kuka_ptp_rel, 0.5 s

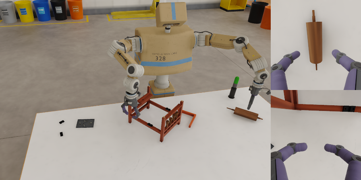R joints 114 28 -128 68 -72 26 90, 489 -359 151, 0 -3 -100, 79 61 -2, 35, tips 0 -26 130, 0 25 131. L joints 108 34 -134 53 -69 31 -115, 488 458 116, 0 0 -100, 72 -69 0, 74, tips 0 46 146, 0 -45 147. Torso joints 457. Base. Camera 1446 -535 1006, -81 17 -56, 21 98 1

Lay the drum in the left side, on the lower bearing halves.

R: PTP_REL {A1 -0.05, A2 -0.03, A3 -0.01, A4 -0.05, A5 0.03, A6 0.00, A7 -0.01}
R: GRIP(34.7)
L: PTP_REL {A1 -3.98, A2 0.81, A3 1.33, A4 0.47, A5 3.22, A6 -2.45, A7 1.44}
L: GRIP(74.6)
